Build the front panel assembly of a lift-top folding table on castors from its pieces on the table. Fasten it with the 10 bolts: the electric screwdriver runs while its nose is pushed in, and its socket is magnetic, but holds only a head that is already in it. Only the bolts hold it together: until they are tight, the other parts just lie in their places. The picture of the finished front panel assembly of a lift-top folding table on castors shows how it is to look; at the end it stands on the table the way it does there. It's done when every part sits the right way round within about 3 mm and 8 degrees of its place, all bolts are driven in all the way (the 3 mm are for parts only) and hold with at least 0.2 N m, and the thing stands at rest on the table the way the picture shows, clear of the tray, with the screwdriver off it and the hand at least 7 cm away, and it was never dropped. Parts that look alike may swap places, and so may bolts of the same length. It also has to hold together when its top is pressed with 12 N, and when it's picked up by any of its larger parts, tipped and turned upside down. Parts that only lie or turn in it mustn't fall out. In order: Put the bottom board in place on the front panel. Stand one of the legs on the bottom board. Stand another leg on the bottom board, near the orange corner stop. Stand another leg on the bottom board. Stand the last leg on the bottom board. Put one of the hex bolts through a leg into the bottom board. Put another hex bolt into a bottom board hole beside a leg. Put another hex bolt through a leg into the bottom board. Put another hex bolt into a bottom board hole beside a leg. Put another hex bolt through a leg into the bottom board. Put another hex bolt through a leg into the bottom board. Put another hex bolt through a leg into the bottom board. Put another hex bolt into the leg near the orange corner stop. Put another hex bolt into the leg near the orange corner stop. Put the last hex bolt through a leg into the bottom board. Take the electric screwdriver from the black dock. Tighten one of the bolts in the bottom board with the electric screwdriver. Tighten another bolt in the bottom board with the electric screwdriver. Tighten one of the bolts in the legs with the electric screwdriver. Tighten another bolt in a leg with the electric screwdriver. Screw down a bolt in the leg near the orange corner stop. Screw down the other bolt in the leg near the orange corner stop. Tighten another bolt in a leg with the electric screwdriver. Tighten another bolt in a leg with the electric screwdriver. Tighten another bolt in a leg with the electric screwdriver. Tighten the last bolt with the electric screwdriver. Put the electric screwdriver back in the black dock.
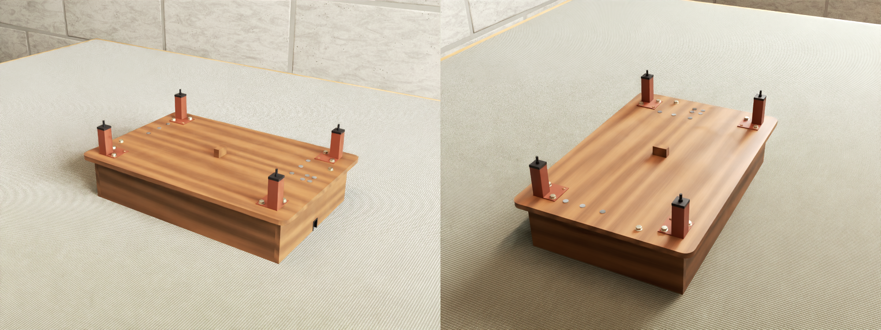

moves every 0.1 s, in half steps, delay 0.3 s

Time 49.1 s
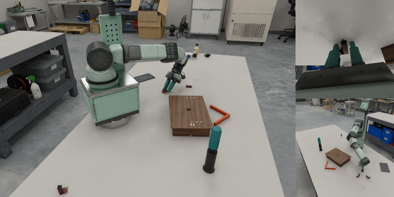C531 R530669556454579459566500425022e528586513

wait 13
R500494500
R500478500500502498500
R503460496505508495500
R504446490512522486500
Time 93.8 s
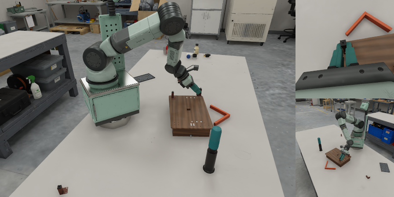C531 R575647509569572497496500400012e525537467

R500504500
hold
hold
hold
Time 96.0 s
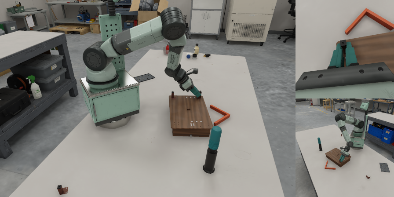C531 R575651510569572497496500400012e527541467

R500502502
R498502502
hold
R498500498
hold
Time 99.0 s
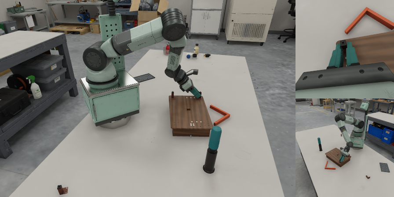C531 R575652509569572497496501400022e527541467

R486468502
R481460503
R480460501
R484466499
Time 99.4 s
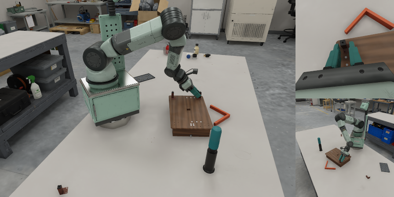C531 R574649509569572497496501400025e525538467

R490478500
hold
R498498500
hold
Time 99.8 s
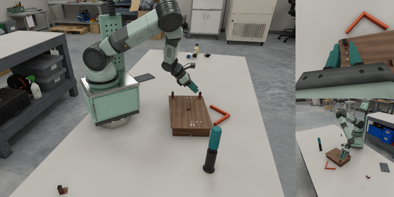C531 R570642510570572498496501400025e522531467

hold
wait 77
R500494502500502502500
R497478506501506504500
R493474515502516512500e485472520
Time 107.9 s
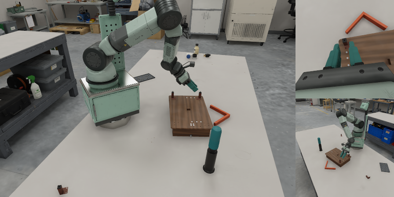C531 R570641510569572497496501400025e521530467

R487490532502532525500
R481506552506546535503
R475518565513554543500e517524547
R470526574521560546500
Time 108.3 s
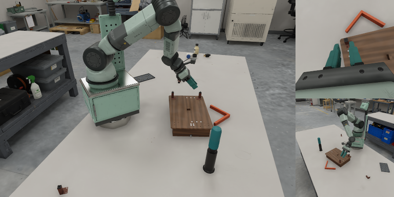C531 R568637513561579490482501402025e519526473

R467528578527562547500
R468526584531564544500
R470524582536564538500
R472526587541566535500e529566484
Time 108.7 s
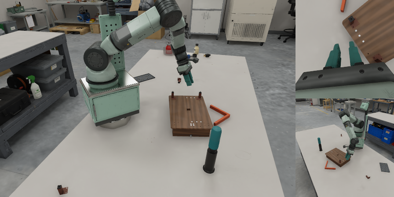C531 R562642529525596484441502419025e524534480

R478524588544564529500
R481522592549564522500
R483520590550564514500
R486520587551562510500
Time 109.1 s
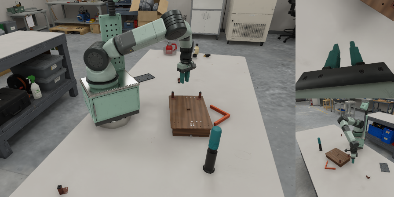C531 R557647548496599510410501457028e530548479

R491516580548556504500
R494514572543552499500
R493512554533538497500
R492508537525528496500
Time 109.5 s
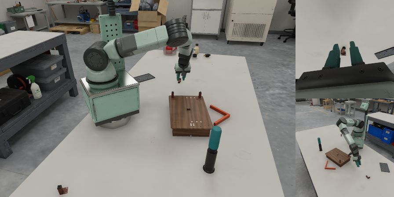C531 R554652568502589546400501503028e531551479

R495502532521524495500
R502504535519524493500
R506520535517522493500
R506526535513518494500
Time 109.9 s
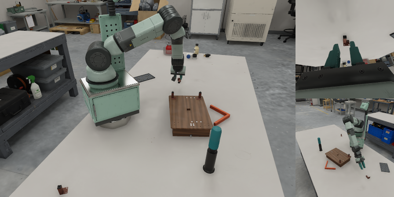C531 R553654577516578561403500526028e526542497

R506528523507510497500
R504522515502504498500
R501510504
hold
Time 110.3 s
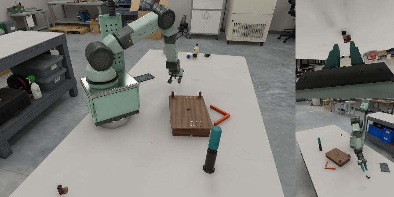C531 R554658585528570566408500539028e519542517

hold
hold
hold
hold
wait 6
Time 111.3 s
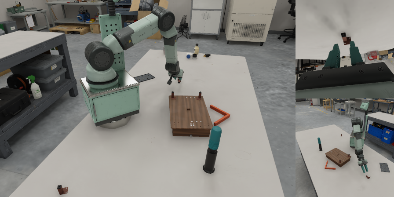C531 R554660586529569566408500540028e519544519

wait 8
R502502502
R505510509
R505520517
R509524522500502500500
R512526524
R510526524
R509522522
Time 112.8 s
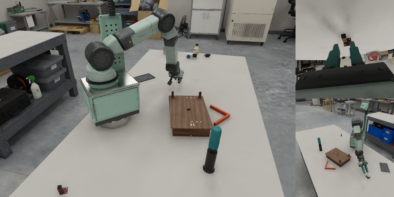C531 R555663588529570566409500540028e519549521

R507516517
R506514511
R503508507
hold
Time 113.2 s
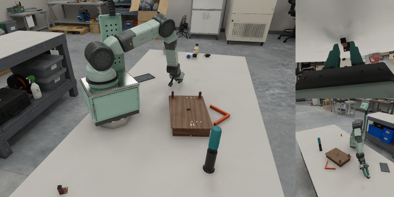C531 R558668593530570566409500541028e520555524

hold
R500500500500500500479
hold
hold
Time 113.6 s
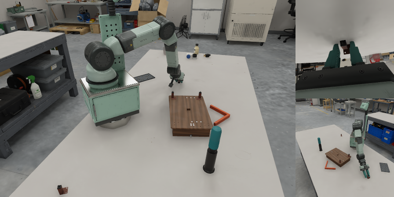C531 R558669595530569566409500541028e520556524

hold
hold
hold
hold
hold
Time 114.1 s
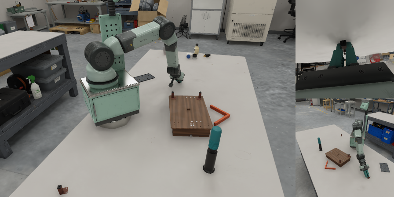C531 R558669595530569566409500541012e520556524

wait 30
R500492498
R501474496498500502500
R502456488491498503500
R503440472483496507500
R499438453471492514500
R503444434459488518500
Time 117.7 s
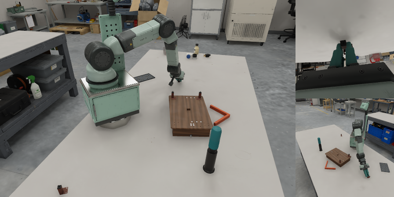C531 R558664593529571564409500541012e520551522

R505452418450486518500
R510458404446486518500
R506470402444486517500
R506476400444486517500
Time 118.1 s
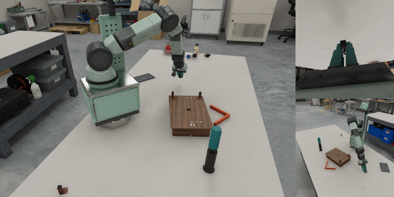C531 R559652580516589542406501534012e524542503

R509482396443486515500
R509488392443488513500
R510492388443486511500
R510496386443486511500
